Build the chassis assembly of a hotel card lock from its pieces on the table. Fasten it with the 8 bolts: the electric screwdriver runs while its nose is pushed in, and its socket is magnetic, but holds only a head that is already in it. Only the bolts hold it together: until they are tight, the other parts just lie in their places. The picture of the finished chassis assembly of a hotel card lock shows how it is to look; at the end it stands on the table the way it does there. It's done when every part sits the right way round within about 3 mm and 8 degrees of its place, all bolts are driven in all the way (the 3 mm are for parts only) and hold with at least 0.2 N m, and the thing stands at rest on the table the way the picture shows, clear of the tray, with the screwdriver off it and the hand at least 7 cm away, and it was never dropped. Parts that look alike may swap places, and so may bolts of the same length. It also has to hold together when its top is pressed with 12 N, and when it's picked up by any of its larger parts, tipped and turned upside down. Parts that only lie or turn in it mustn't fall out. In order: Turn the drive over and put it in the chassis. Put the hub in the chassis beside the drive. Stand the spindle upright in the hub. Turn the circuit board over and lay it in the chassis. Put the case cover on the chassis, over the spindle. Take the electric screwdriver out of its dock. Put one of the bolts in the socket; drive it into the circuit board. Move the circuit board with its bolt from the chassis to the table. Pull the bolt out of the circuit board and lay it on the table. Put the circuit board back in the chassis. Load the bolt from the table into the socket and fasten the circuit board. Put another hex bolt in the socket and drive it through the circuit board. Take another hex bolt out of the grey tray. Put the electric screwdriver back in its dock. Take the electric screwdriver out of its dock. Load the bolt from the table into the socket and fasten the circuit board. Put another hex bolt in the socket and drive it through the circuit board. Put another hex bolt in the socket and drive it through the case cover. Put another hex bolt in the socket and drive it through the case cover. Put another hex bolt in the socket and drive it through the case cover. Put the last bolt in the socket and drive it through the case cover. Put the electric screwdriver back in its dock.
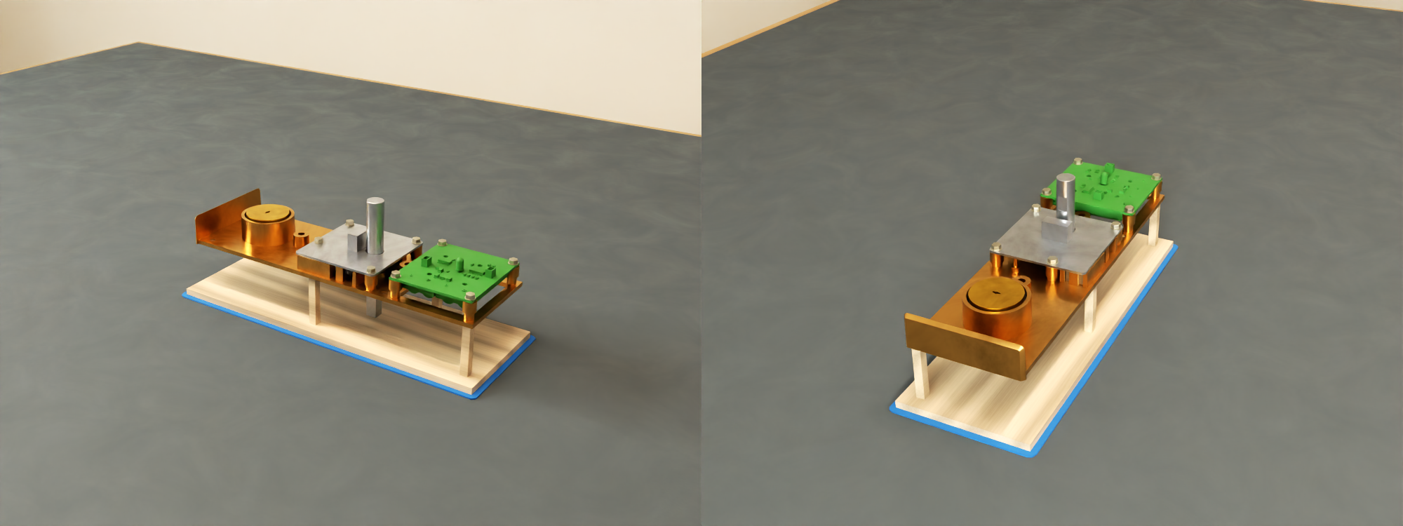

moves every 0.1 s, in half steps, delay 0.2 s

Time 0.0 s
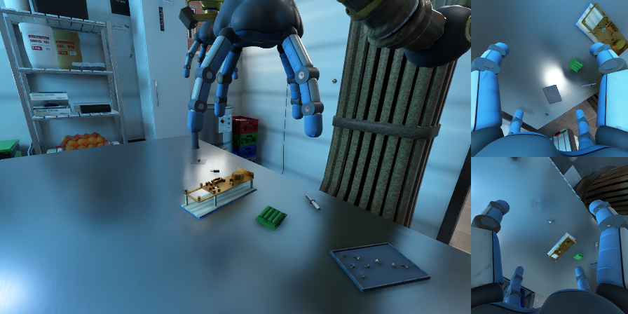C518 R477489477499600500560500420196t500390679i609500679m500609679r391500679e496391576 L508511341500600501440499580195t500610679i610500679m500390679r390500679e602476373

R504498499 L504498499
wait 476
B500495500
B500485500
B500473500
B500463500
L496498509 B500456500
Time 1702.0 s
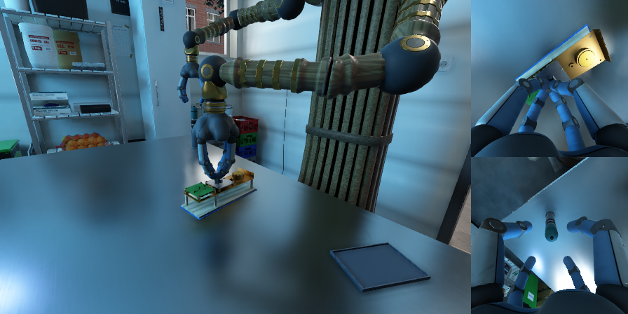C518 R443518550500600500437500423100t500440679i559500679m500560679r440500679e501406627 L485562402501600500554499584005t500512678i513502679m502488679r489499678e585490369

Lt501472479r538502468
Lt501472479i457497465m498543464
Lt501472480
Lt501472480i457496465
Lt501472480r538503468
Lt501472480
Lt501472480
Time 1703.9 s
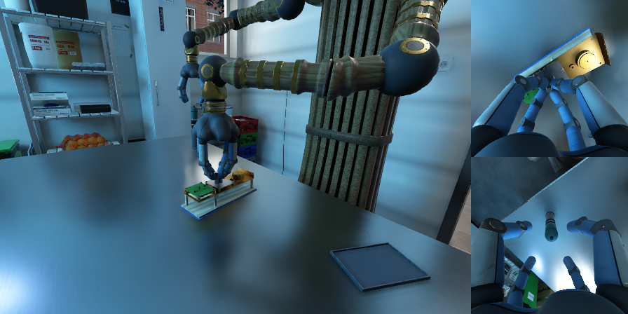C518 R443518550500600500437500423100t500440679i559500679m500560679r440500679e501406627 L486562402501600500552499585014t500516679i518502679m502483679r484499678e585490369

Lt500495500i495499500r504501500
Lt500499499i500500499m500501499r505500500
Lt500500499i500500499r505500500
Lt500490495i486500493m500515492r511500493
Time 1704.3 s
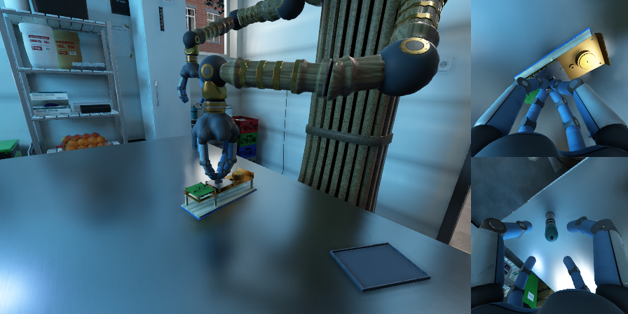C518 R443518550500600500437500423100t500440679i559500679m500560679r440500679e501406627 L486562402501600500552499585009t500514680i515500679m500485680r486500679e585490369

L502498500500502500500t500478487i470500481m500530480r526500481
L502498500500506500500t500469479i458500468m500542467r538500467
L502498500500510500500t500470478i458500466m500542466r539500467
L502496500500512500500i459500467r538500468
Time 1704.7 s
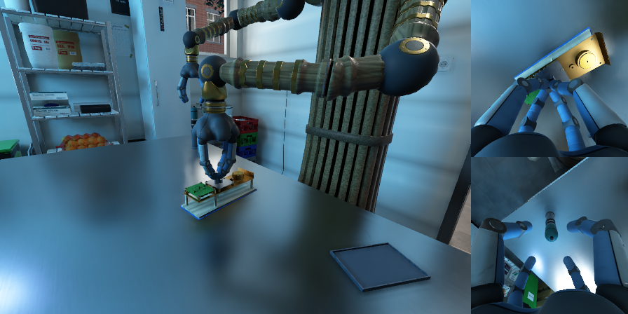C518 R443518550500600500437500423100t500440679i559500679m500560679r440500679e501406627 L486562402501600500554499584005t500512679i514500678m500487679r489500678e585490369

L502496500500510500500
Lm501542466
hold
hold
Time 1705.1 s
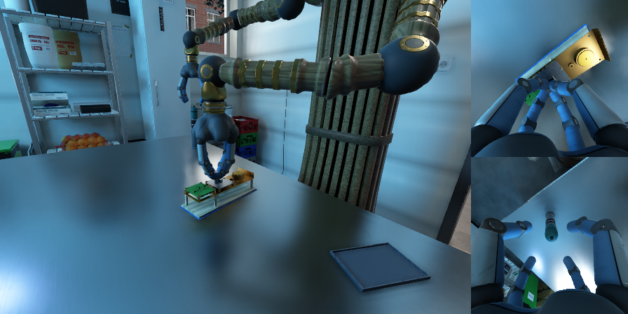C518 R443518550500600500437500423100t500440679i559500679m500560679r440500679e501406627 L485562402502600500559499580004t500511678i513500678m500487679r489500678e585489368

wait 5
Lm502542466
Lt500483489i475500484m501525484r523500484
Lt500498499i497500499m500503499r502500499
Lt500501500i501500500m500499500r499500500
L504498499t500501500i501500500m500499500r499500500
Lt500501499i501500499m500499499r499500499
Lt500502499i502500499m500498499r498500499
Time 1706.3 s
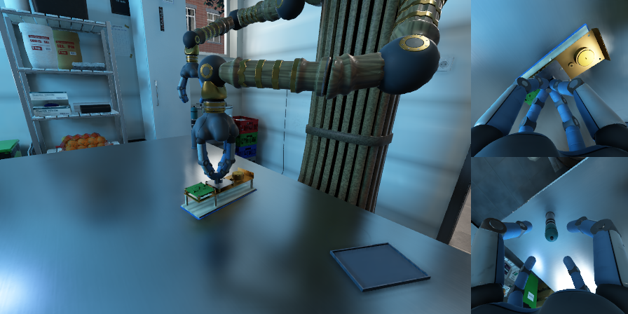C518 R443518550500600500437500423100t500440679i559500679m500560679r440500679e501406627 L485562402502600500559499580009t500514679i516500679m500485680r487500679e585489368

Lt500509499i508500499m500492499r492500499
Lt500514500i514500500m500487500r486500501
Lt500513500m500487500r486500501
Lt500507501i507500501m500492501
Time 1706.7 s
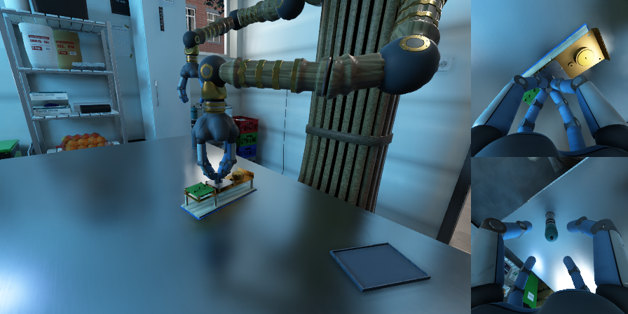C518 R443518550500600500437500423100t500440679i559500679m500560679r440500679e501406627 L486562402502600500559499580025t500522678i523500678m500478678r480500677e585489368

hold
hold
L502496500
L502488500
L502476500e494488491
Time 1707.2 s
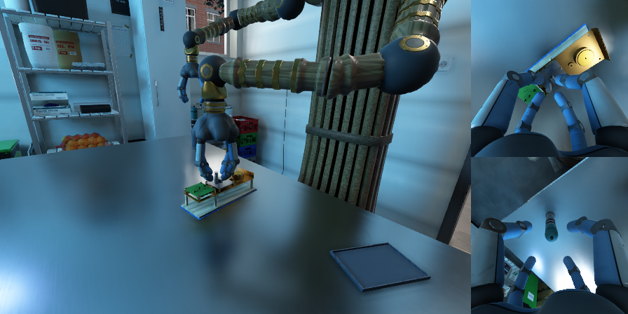C518 R443518550500600500437500423100t500440679i559500679m500560679r440500679e501406627 L486562402502600500559499580039t500529679i530500679m500470679r471500678e585489368

L504462499
L511450496
L520440490
L531436482e517486474
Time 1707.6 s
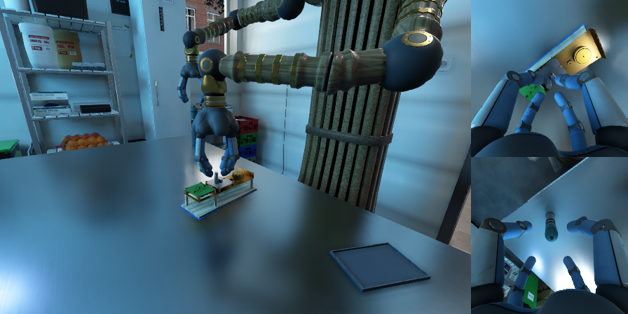C518 R443518550500600500437500423100t500440679i559500679m500560679r440500679e501406627 L486556402501600500560499580039t500529679i530500679m500470679r471500678e585487366

L546434475500500500500
L559434470e540486464
L565436467e540460443
L566436463e538426423
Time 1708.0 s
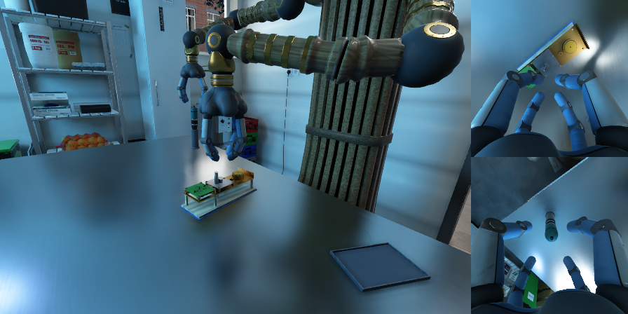C518 R443518550500600500437500423100t500440679i559500679m500560679r440500679e501406627 L494541398500600500560500580039t500529679i530500679m500470679r471500678e593485359

L568436462e541408417
L568442464e544426434
L561448470e541438449
L548456476e531442459
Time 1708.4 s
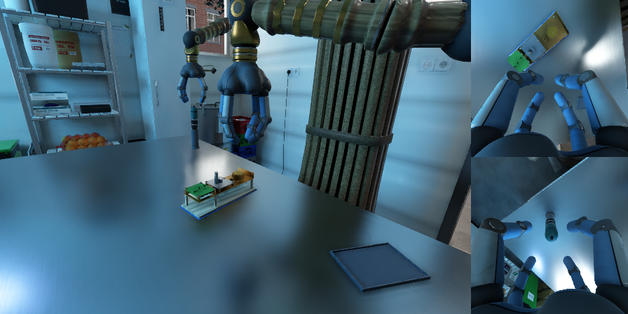C518 R443518550500600500437500423100t500440679i559500679m500560679r440500679e501406627 L508528390500600499560501580039t500529679i530500679m500470679r471500678e603469343

L533470483
L520482490
hold
hold
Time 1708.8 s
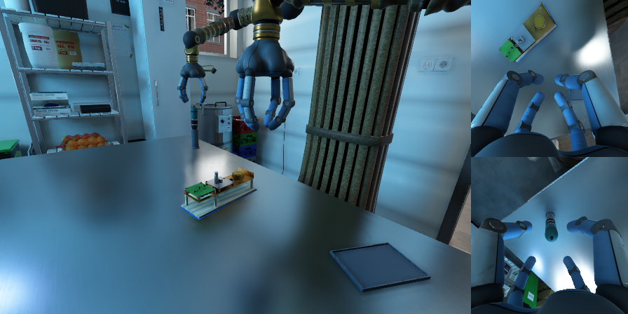C518 R443518550500600500437500423100t500440679i559500679m500560679r440500679e501406627 L517520385501600500560500580039t500529679i530500679m500470679r471500678e609462337

hold
hold
hold
hold
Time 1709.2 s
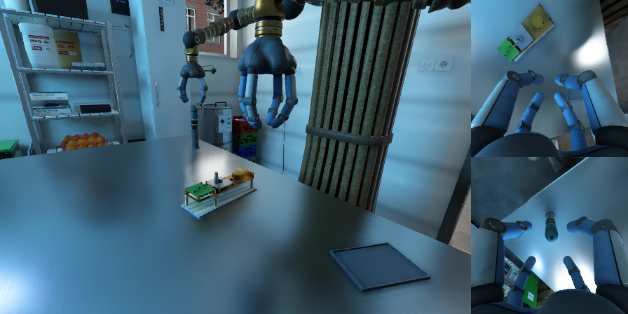C518 R443518550500600500437500423100t500440679i559500679m500560679r440500679e501406627 L517519385501600500560499580039t500529679i530500679m500470679r471500678e609461337

hold
hold
hold
hold
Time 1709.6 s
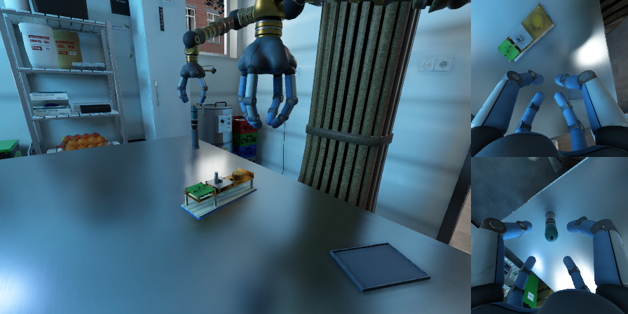C518 R443518550500600500437500423100t500440679i559500679m500560679r440500679e501406627 L517519385501600500560499580039t500529679i530500679m500470679r471500678e609461337

hold
hold
hold
hold
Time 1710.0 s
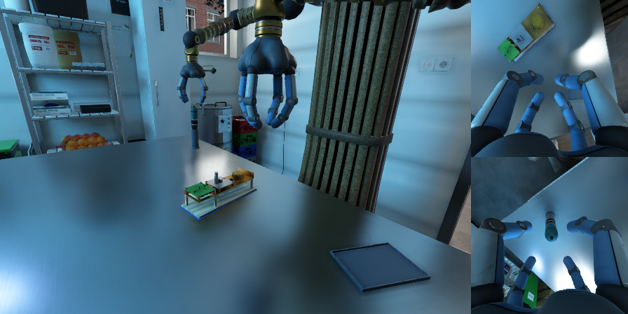C518 R443518550500600500437500423100t500440679i559500679m500560679r440500679e501406627 L517519385501600500560499580039t500529679i530500679m500470679r471500678e609461337

done
